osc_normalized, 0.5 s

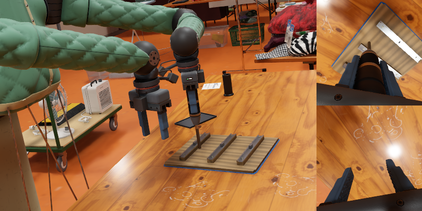R 660 -192 201, 0 0 -100, 94 -34 0, 60. L 691 46 192, 0 1 -100, -34 94 1, 35. Camera 1190 -1274 635, -41 87 -29, 91 38 -15

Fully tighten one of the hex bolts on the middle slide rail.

[-0.002, 0.001, 0.002, 0.000, 0.000, 0.000, -0.09, 0.146, -0.014, -0.027, 0.000, 0.000, 0.000, 1.00]
